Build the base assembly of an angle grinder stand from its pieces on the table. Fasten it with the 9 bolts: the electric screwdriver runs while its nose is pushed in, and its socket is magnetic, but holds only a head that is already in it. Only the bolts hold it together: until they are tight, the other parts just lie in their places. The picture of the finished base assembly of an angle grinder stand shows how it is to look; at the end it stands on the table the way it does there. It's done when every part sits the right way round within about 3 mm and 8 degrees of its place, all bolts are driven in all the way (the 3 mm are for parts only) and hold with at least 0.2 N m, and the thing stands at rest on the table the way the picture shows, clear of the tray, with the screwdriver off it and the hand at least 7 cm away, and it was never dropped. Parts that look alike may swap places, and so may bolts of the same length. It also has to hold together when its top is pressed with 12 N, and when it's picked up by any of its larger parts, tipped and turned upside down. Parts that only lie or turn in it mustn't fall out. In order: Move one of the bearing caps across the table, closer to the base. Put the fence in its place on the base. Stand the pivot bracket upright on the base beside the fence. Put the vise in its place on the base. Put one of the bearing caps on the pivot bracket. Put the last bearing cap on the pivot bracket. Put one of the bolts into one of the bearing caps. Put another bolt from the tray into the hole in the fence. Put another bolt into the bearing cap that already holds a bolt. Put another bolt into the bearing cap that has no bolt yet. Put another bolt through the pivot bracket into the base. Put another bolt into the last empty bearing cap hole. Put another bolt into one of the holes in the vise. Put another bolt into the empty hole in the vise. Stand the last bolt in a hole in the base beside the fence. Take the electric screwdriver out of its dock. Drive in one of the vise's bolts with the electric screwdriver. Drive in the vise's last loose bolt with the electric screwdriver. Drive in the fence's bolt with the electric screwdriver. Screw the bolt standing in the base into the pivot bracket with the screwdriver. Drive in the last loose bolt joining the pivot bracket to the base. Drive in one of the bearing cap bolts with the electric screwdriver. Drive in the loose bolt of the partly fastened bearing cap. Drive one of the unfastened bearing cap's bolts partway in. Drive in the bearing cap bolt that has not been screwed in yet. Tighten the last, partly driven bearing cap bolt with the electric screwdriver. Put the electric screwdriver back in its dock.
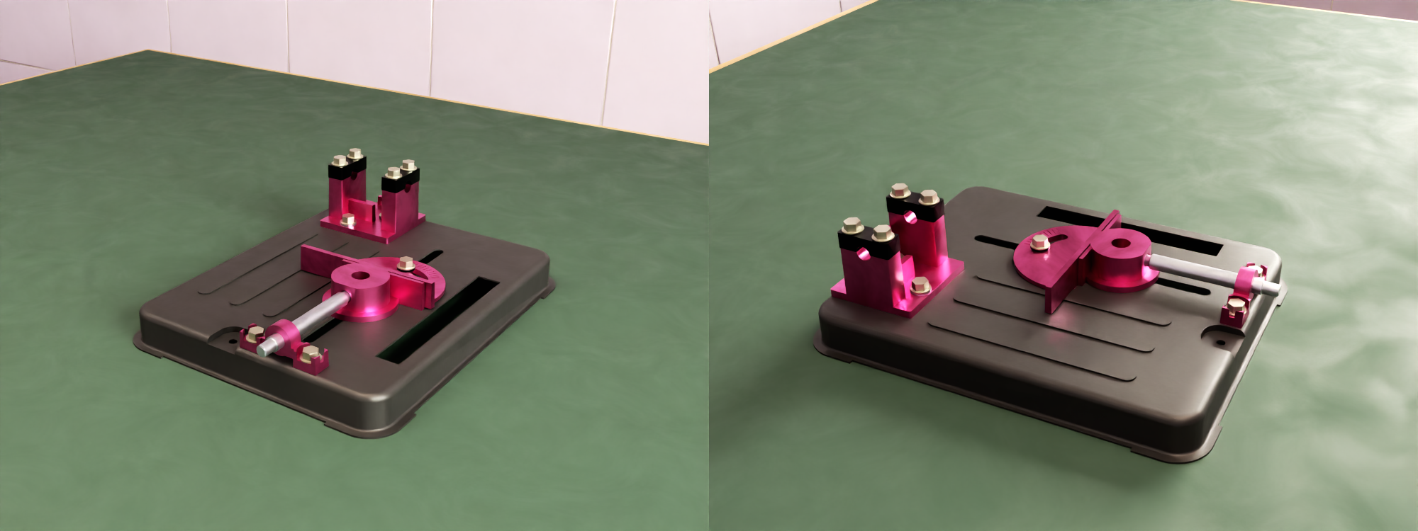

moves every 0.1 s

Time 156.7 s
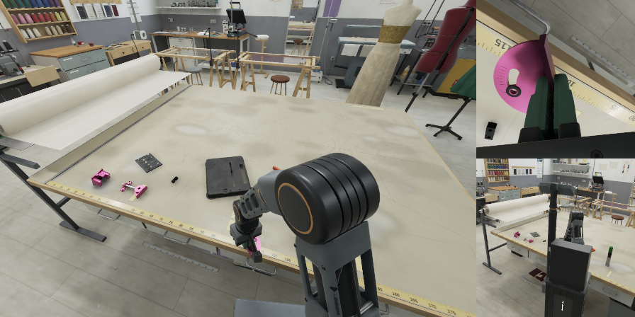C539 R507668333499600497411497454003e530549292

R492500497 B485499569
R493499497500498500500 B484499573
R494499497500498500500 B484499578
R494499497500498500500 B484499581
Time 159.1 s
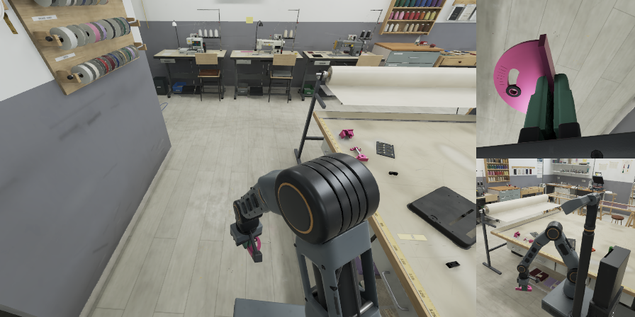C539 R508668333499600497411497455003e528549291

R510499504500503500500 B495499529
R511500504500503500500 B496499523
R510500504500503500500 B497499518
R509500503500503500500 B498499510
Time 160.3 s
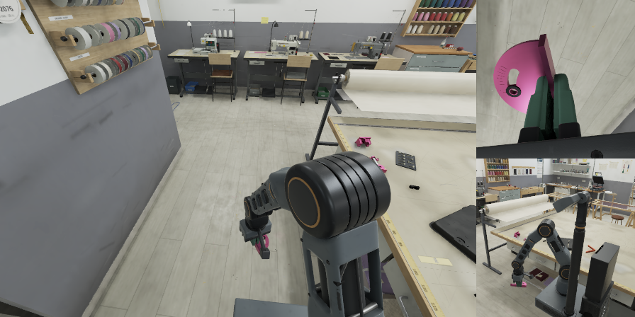C539 R515668336498600497407497462003e532548290

R499500500 B555501506
R500500500500500500500 B560501506
B565501504
R501500501 B568501502
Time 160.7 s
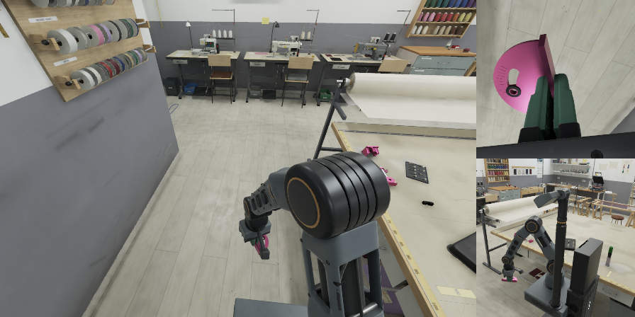C539 R515668336498600497408497462003e531548289

R502499501 B571501502
R501500501500501500500 B573501502
R501500500 B575501501
R501500501 B576501500
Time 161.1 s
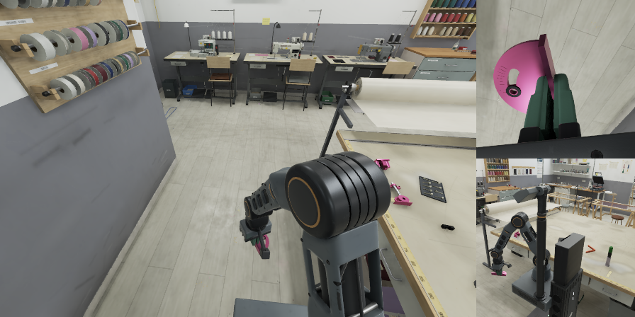C539 R516668336498600497407497463003e532548288

B575501499
R501499501 B573501499
B572501498
R501500500 B569501497
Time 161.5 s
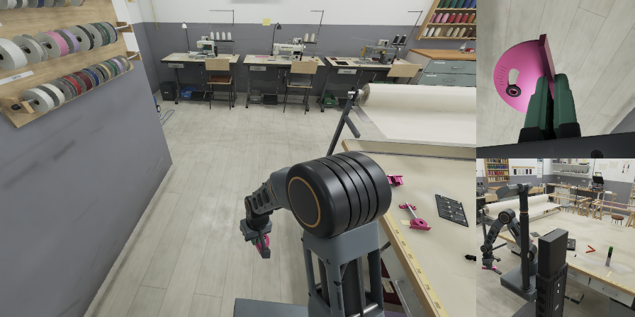C539 R516668336498600497407497463003e532548288

R501500500500501500500 B565501497
B562501497
R501500500 B556501497
B552501497
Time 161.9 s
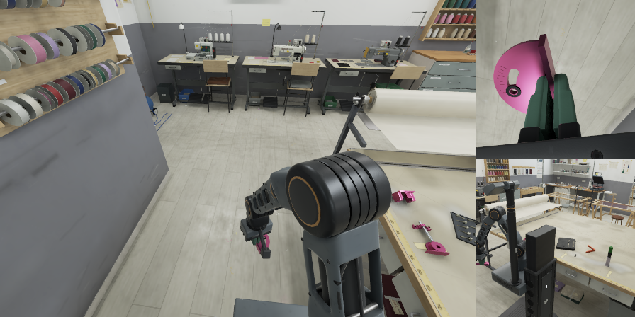C539 R516668336498600497407497464003e532548289

B545500497
B539500497
B531500498
B524501500
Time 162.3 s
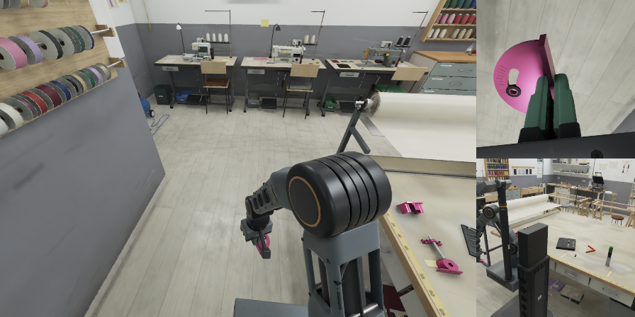C539 R516668336498600497407497464003e532548291

R499499499 B516501500
B508501499
hold
hold
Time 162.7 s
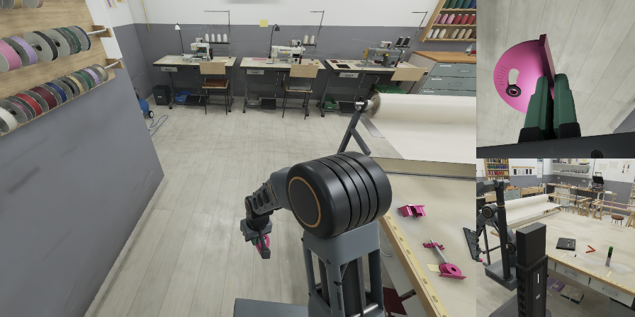C539 R516668336498600497407497464003e532548292

R499500500500499500500
hold
hold
hold
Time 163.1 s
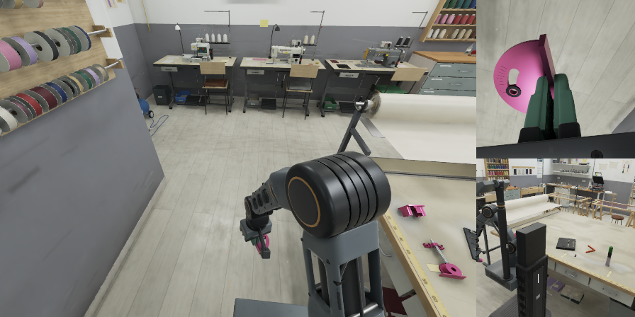C539 R516668336498600497407497463003e532548292

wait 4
B500500500
hold
hold
hold
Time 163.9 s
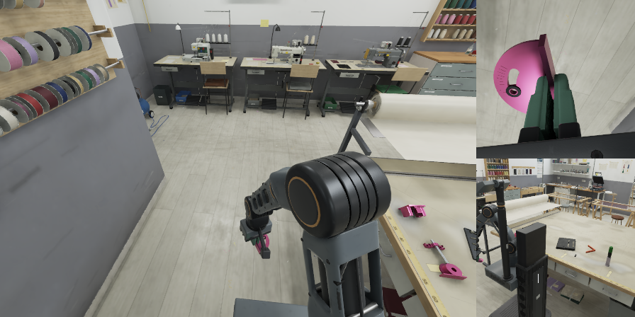C539 R516668336498600497407497463003e532548292

B497500500
B491500500
B487500500
hold
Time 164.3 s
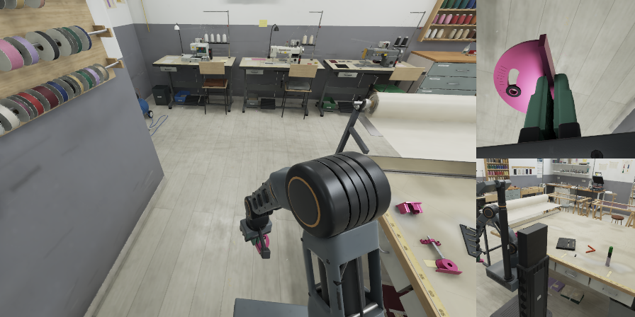C539 R516668336498600497407497463003e532548293

B499500500
R501500502 B504500492
R506500502500502500500 B506500481
R512500503500504500500 B508500472
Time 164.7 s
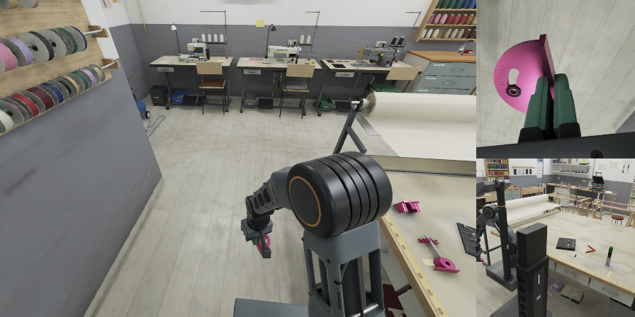C539 R517668336498600497407497464003e533548292

R514500504500504500500 B510500465
R513500504500503500500 B512499459
R511499503500503500500 B514499454
R510500502500503500500 B516499449
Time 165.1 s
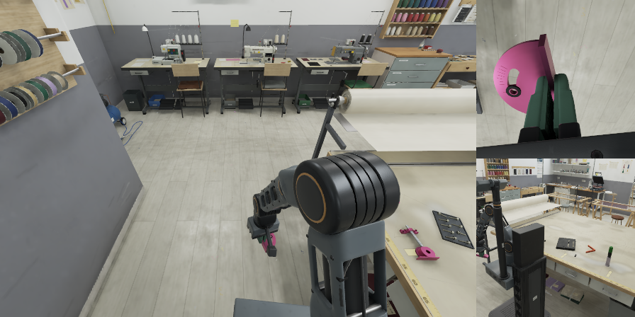C539 R522668338498600497405497469003e534548292

R509500502500503500500 B519499443
R509500502500503500500 B521499436
R510500503500503500500 B522498430
R510500502500503500500 B523498425
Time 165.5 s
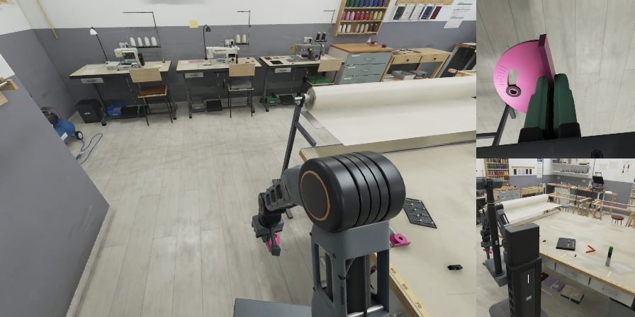C539 R526668339498600497404497473003e535548292

R509499501500502500500 B525498422
R506500501500502499500 B526498420
R505500501500502499500 B527497415
R506500501500502500500 B528497413
